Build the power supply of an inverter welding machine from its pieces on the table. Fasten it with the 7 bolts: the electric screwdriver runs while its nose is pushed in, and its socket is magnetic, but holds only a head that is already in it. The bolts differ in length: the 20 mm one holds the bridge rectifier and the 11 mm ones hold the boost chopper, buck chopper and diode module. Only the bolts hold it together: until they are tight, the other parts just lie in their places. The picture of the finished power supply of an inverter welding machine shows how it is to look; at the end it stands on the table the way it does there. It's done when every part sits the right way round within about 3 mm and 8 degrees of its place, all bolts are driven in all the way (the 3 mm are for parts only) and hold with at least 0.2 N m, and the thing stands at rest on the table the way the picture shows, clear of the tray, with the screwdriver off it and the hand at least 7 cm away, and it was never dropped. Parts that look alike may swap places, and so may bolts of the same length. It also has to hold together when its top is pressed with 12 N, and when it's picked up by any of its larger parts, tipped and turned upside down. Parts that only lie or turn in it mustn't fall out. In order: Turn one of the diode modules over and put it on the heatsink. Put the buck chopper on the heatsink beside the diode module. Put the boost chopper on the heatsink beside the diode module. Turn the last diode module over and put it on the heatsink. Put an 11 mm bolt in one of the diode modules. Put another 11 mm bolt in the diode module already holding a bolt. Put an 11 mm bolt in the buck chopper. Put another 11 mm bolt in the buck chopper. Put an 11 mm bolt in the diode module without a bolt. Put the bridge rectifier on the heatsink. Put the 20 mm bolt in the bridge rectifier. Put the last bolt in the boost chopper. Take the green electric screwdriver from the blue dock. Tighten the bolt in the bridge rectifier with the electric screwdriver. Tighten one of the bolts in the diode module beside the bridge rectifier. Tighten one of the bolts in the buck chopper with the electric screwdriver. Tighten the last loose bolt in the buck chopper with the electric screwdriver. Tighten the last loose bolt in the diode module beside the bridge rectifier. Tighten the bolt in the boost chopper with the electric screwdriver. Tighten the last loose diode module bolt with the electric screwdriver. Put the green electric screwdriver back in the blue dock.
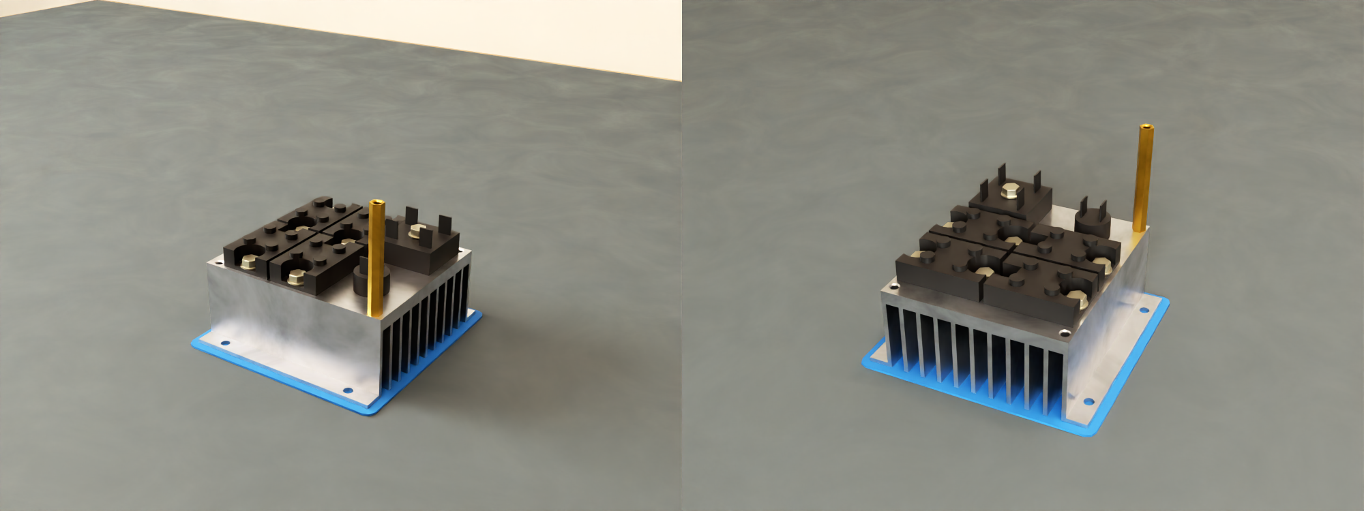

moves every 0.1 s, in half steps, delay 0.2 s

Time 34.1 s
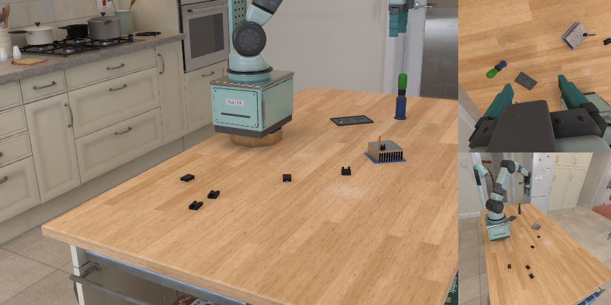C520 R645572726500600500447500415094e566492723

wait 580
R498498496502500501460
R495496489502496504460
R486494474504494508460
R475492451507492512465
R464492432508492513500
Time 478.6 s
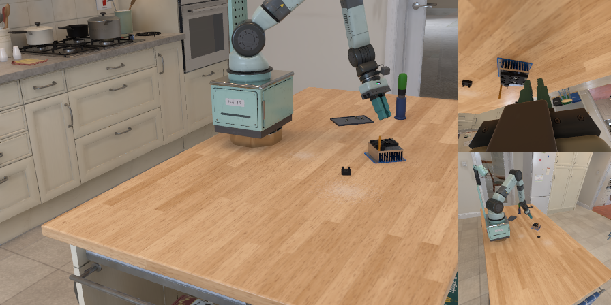C520 R630637695528588463579500561013e585508719

R506494555518470517500
R504496554515470517500
R502498562513468516500
R499500565511468515500
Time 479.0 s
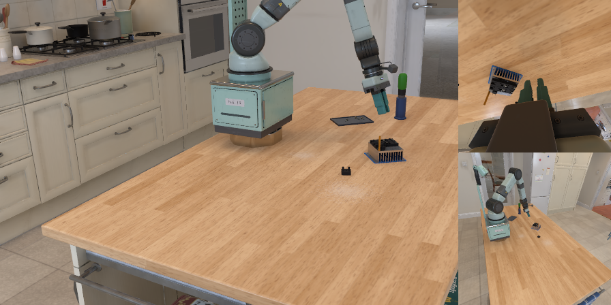C520 R631636707523595480566500576013e582506714

R498502567508466513500
R499502569508464510500
R496502570504464508500
R491504569503464507500
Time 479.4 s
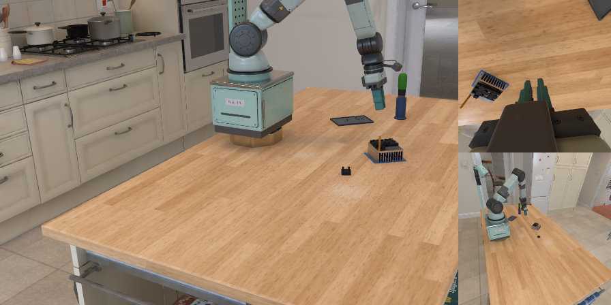C520 R631636721517598491545500590013e583509706

R488504571502462504500
R486504570502462501500
R483506571500462500500
R481510570500462500500
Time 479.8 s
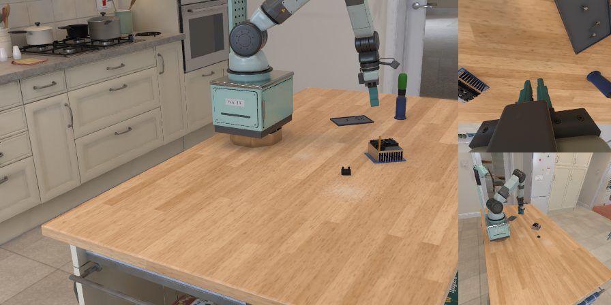C520 R629637736516599497519500598013e585510709

R478514567500464500500
R479514566500464500500
R478514565500462500500
R477516562501462503500
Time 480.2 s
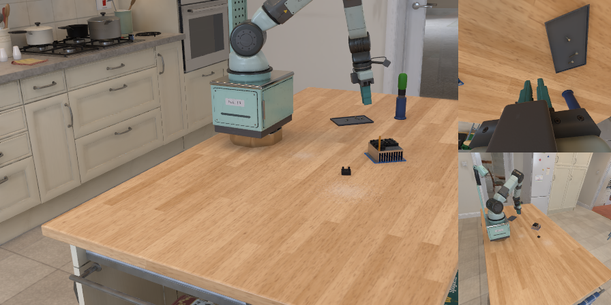C520 R625639749516599501495500600013e587512714

R476520556499464504500
R477522552499464504500
R473526550498464506500
R474528545496466509500
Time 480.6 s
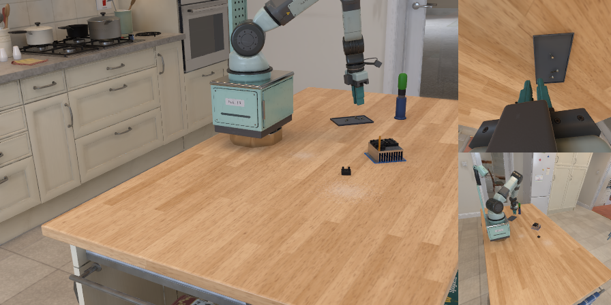C520 R620643763512599505464500593013e591517720

R478534539493466510500
R484536528492468512500
R489534519492474512500
R495524511494482508500
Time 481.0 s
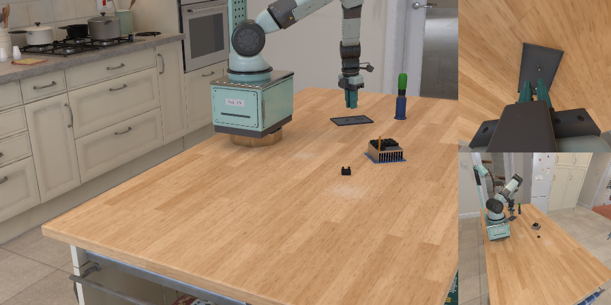C520 R615650771504600502442500582013e597526723

R498514503498490503500
R499506502
R500502500500500500500
hold
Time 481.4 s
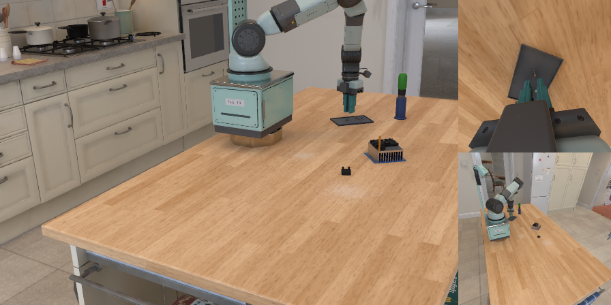C520 R615654773500600500435500576013e599531724

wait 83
R502504501
R502508504
R503516507
R503524509
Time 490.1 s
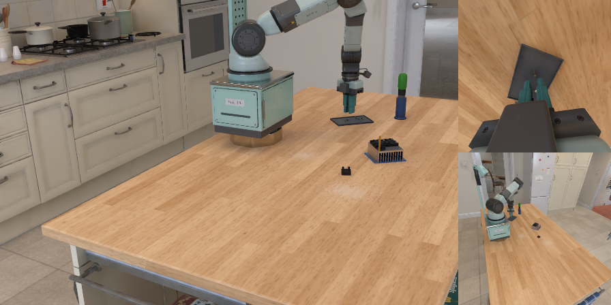C520 R615654773500600500435500576013e599532725

R503528509
R502524504
R502518501
R500512500
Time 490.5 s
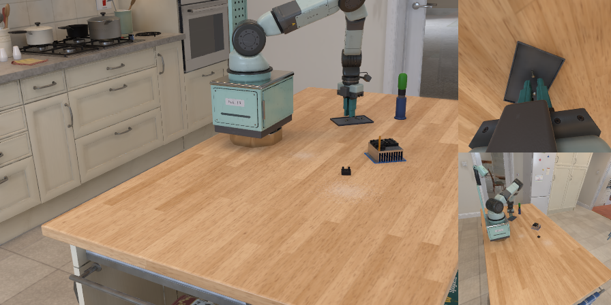C520 R615659774500600500435500576013e601535727

R500506500
R500504500
hold
hold
